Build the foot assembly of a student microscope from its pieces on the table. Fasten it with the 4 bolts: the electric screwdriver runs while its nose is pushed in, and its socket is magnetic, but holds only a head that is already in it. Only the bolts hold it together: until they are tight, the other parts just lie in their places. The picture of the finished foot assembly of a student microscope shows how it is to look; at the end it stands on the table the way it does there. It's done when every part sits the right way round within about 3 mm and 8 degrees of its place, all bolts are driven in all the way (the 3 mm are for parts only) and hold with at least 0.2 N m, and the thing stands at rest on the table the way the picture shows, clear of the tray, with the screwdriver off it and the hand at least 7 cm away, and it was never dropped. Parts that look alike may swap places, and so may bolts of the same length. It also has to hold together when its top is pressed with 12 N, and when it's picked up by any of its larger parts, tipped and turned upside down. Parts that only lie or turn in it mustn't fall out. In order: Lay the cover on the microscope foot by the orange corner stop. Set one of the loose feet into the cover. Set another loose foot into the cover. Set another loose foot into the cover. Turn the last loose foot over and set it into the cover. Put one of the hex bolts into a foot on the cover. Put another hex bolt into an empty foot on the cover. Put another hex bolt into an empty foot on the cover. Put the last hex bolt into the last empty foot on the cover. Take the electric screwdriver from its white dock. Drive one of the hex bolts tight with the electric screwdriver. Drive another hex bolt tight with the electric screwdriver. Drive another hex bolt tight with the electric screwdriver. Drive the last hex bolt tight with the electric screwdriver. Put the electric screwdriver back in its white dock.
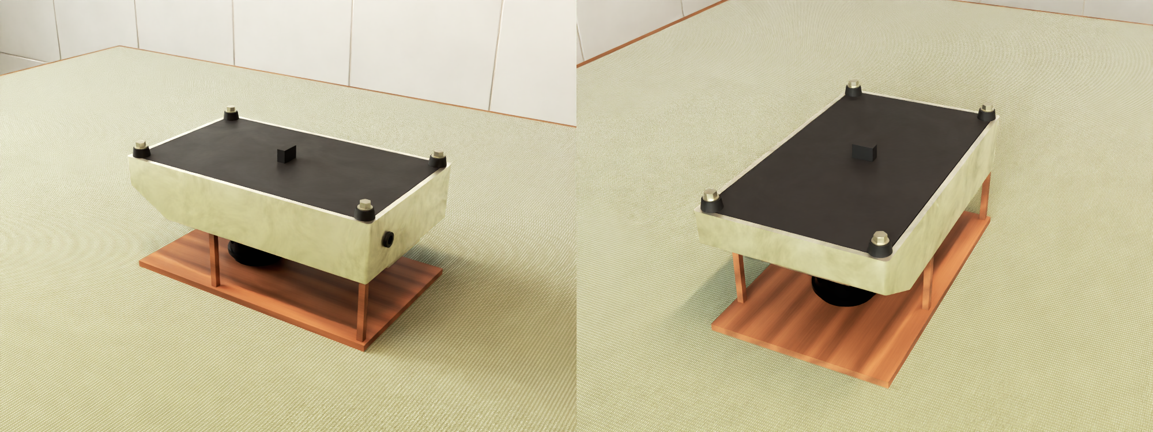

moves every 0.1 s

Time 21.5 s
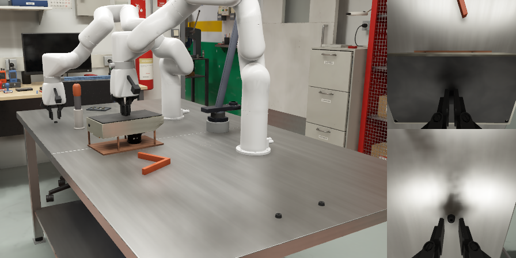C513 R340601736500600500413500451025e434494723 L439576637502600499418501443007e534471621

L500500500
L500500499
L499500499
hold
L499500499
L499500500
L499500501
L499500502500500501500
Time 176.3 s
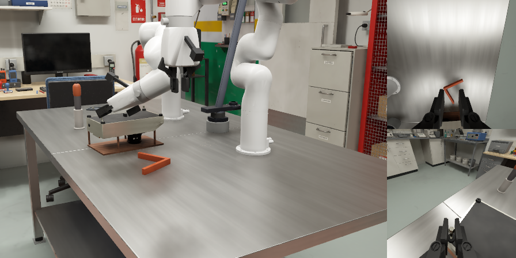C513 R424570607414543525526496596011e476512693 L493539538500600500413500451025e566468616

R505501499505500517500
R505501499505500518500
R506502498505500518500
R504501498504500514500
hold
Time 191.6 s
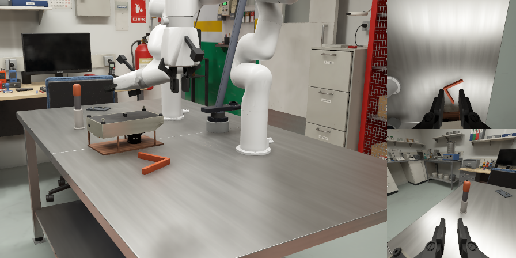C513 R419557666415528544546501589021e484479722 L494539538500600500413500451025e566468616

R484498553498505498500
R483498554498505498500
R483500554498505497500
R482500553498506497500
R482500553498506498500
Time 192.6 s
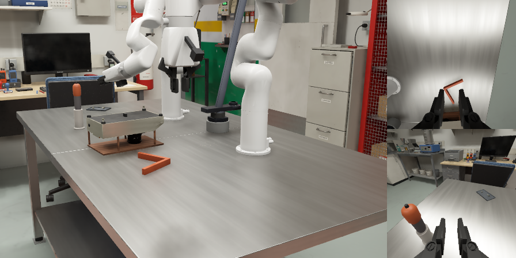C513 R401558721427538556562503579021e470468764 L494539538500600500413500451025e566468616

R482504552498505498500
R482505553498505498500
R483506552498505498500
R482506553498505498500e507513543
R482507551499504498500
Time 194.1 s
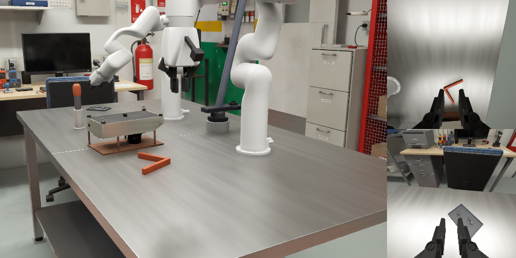C513 R373575800449553568581501559021e478478799 L494539538500600500413500451025e566468616

R482527547498505498500e473500499
R484531541498504498500
R486536537498504498500
R490538525498504499500
R494535515498503499500
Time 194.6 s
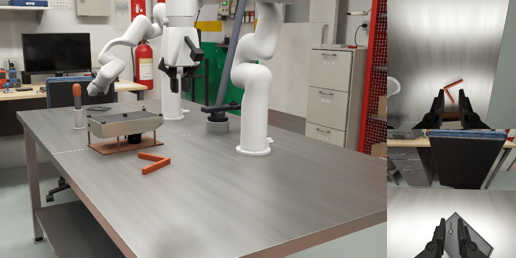C513 R367594818457557570585500552021e463483806 L494539538500600500413500451025e566468616

R496526506
R497514503500501500500
R498506500
hold
R500500501
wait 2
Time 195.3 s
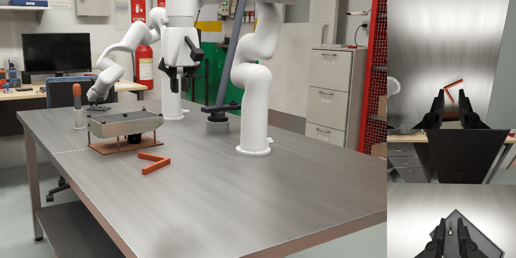C513 R366599819458558570586500551021e459489811 L494539538500600500413500451025e566468616

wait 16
R499501500
R498503500500500501500
R498504500
R499504500
R499504500
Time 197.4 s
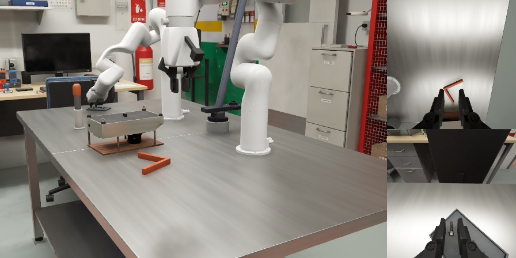C513 R366601819458557570586501551021e458490812 L494539538500600500413500451025e566468616

R500505500
R500505500
R500503500
R501502500
R500501500500500500486
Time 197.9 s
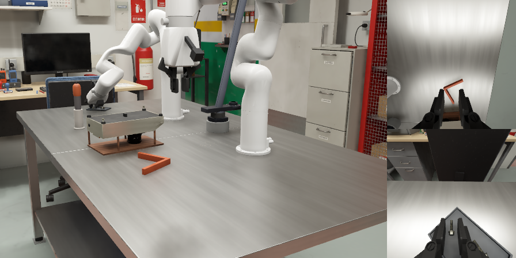C513 R366603819458557570586501551021e457492813 L494539538500600500413500451025e566468616

hold
hold
hold
hold
hold
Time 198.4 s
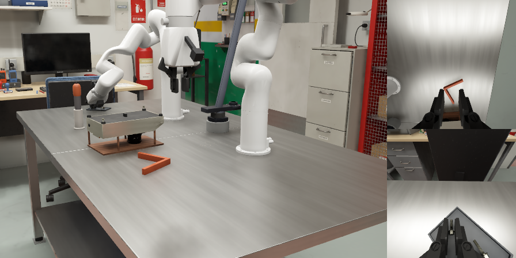C513 R366603819458557570586501551011e456492813 L494539538500600500413500451025e566468616

hold
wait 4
Re513523524
hold
hold
R499501499
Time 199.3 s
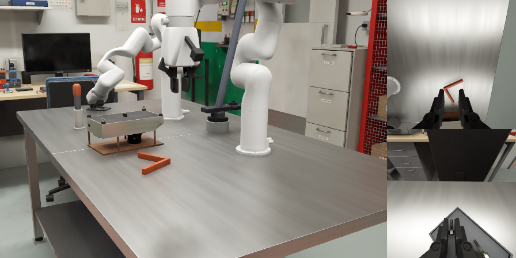C513 R366603819457557570586501552011e460498819 L494539538500600500413500451025e566468616

hold
hold
R500500500
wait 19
R500499500
R500496500
R500490500
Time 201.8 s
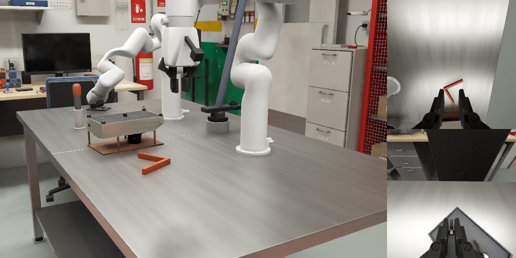C513 R366602819458557570586501551011e460497819 L494539538500600500413500451025e566468616

R501478496499499499500
R502468490498498497500
R505463477497497496500
R508465464496497495500
R511470454495496494500
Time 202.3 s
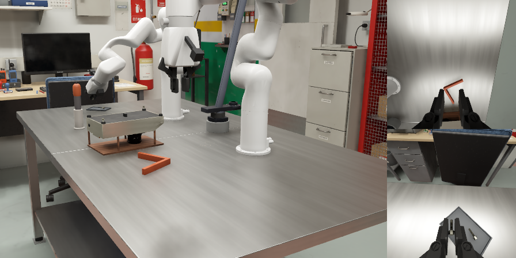C513 R368587810457562566584499555011e469488812 L494539538500600500413500451025e566468616

R512474451495496494500e514491491
R514480449495496493500
R515483449495496494500
R517485449495496494500e501500501
R518486448495496494500
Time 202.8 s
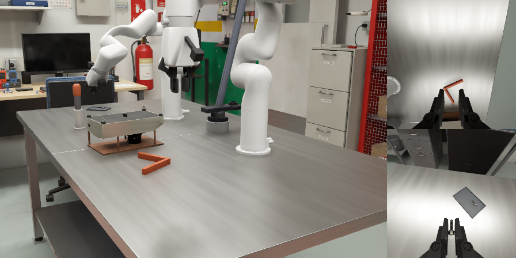C513 R375576784459572557579496562011e475485810 L494539538500600500413500451025e566468616

R519487447495496493500e491501500
R520487446495496493500
R521489449495497494500e485498497
R522489447495496494500
R523490448495496493500e481496492
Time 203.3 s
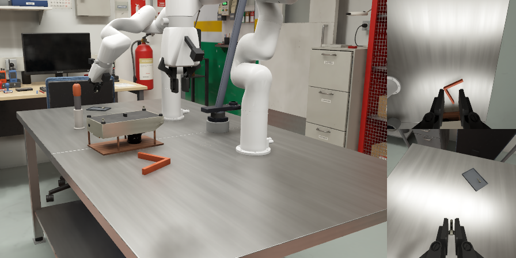C513 R386570758463580547573494568011e469485808 L493539538500600500413500451025e566468616

R523490447494496493500
R525492448495496493500e480494487
R525493448495496494500
R527494448495496494500e481492482
R527494450494496494500
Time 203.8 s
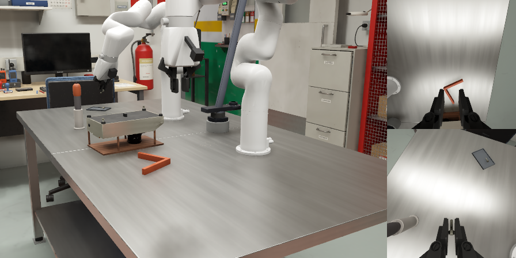C513 R399566731469587537567493574011e460481801 L494539538500600500413500451025e566468616

R528495450494496493500e485492478
R528495450495496493500
R530496450495496494500e488491474
R532496450494496494500
R532497453494496494500e493492474
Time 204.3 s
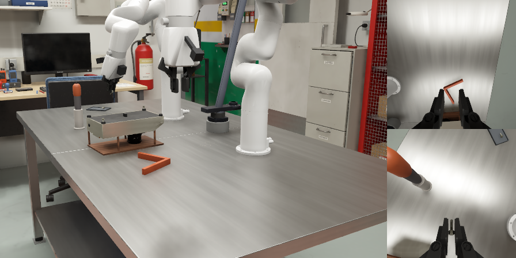C513 R414564706476593527561493579011e454476788 L493539538500600500413500451025e566468616

R532497452494495494500
R534498454495496494500e499492472
R536497453494496494500
R536497454494496494500
R535498454494495494500e509493469
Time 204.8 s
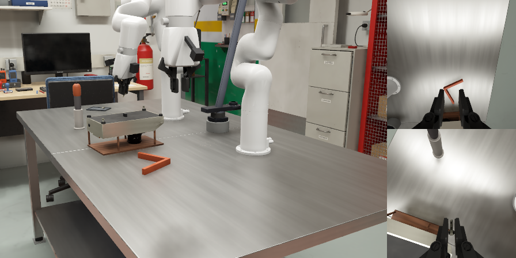C513 R432562682484597517554494584011e456471773 L494539538500600500413500451025e566468616

R535500455495495494500
R536501456494496494500
R537501457494496494500e519496470
R537502458494496494500
R540503458494496493500
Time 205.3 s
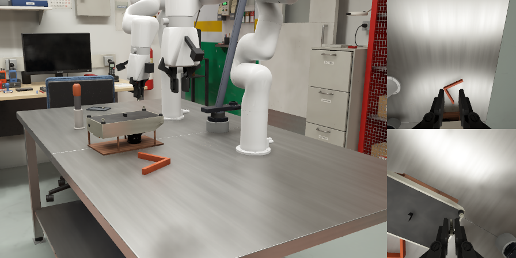C513 R451563660493599508547496588011e466468756 L494539538500600500413500451025e566468616

R540505459494496494500
R537506462494496494500
R535508468495496495500
R524511478496498496500
R514512487
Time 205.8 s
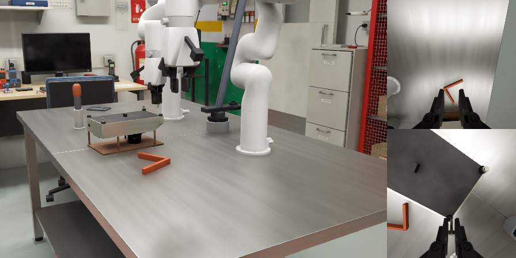C513 R469567643501600500541499591011e482470742 L493539538500600500413500451025e566468616

R505511494498499499500
R502507497
hold
hold
hold
hold
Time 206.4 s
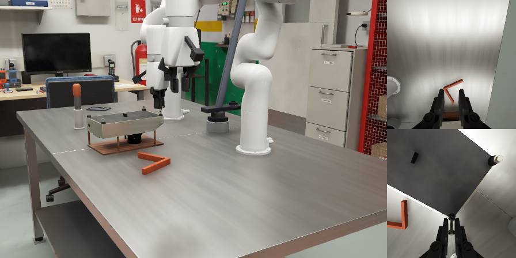C513 R471570641502600498540501592011e484471740 L494539538500600500413500451025e566468616

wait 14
R500501500
R500504500501500499500
R501506501
R501504500
R501502500
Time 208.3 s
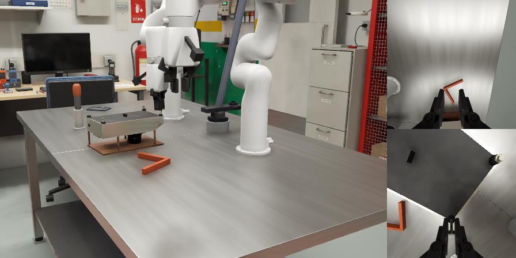C513 R471572641503600499540500592011e485471739 L494539538500600500413500451025e566468616

R501501500
R502501500
hold
R502501499
R500501499499500497500
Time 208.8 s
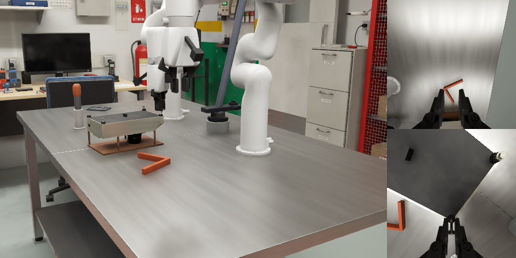C513 R471572641503600499540500592011e486471739 L494539538500600500413500451025e566468616

R499501500497500494500
R497501501496500490500
R497502502494500487500
R497502502494500485500
R496502502493500484500
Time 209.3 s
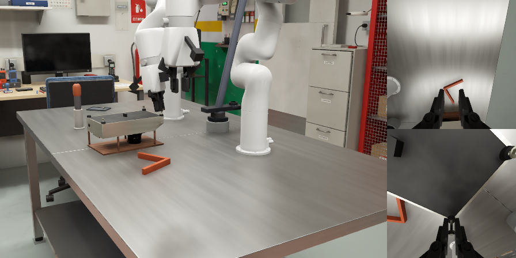C513 R470573641521597491540500592011e481470741 L494539538500600500413500451025e566468616

R496502502494500483500
R496503502494500485500
R496501501496501490500
R500500500498500496500
hold
